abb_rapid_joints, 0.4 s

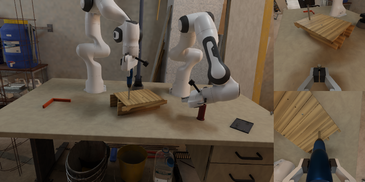R joints 20 -3 17 132 1 51 -39, 465 -62 265, -1 0 -100, 96 -26 0, 37. L joints 16 31 -25 120 63 94 23, 524 257 136, -34 -87 -37, -93 36 0, 2. Camera 1473 -35 515, -94 2 -33, 0 100 5
T_ROB_R: MoveAbsJ [19.6,-2.8,16.6,132.2,1.0,51.0,-39.1], vmax, fine, tool0;
T_ROB_R: g_MoveTo 36.9;
T_ROB_L: MoveAbsJ [15.5,31.1,-24.6,119.9,62.6,93.6,22.6], vmax, fine, tool0;
T_ROB_L: g_MoveTo 1.7;

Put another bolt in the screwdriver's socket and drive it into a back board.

T_ROB_R: MoveAbsJ [19.6,-2.7,16.7,133.0,1.0,49.5,-39.0], vmax, fine, tool0;
T_ROB_R: g_MoveTo 26.9;
T_ROB_L: MoveAbsJ [14.8,29.2,-23.5,126.6,73.0,90.1,22.1], vmax, fine, tool0;
T_ROB_L: g_MoveTo 0.4;
